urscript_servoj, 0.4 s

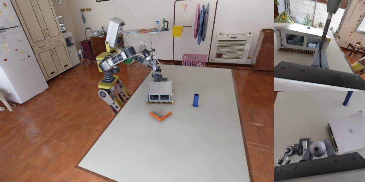R joints 117 7 -102 101 -101 77 -87, 460 55 261, 58 4 -81, 9 -100 1, 35. L joints 37 40 -55 81 -38 58 -98, 450 64 84, 0 -99 -11, -100 0 1, 2. Torso joints 359. Base. Camera 768 -1410 873, -29 80 -52, 95 29 -9
servoj([2.0448, 0.1143, -1.7759, 1.7675, -1.7631, 1.3399, -1.5269]) # right
rq_move(175) # right
servoj([0.6390, 0.7019, -0.9522, 1.4089, -0.6692, 1.0158, -1.7052]) # left
rq_move(250) # left
set_torso([0.359])
set_base([0.000, 0.000, 0.0000])

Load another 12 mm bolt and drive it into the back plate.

servoj([2.0425, 0.1144, -1.7771, 1.7675, -1.7628, 1.3379, -1.5271]) # right
rq_move(221) # right
servoj([0.6371, 0.7009, -0.9470, 1.4108, -0.6617, 1.0179, -1.7088]) # left
rq_move(246) # left
set_base([0.000, 0.000, 0.0005])
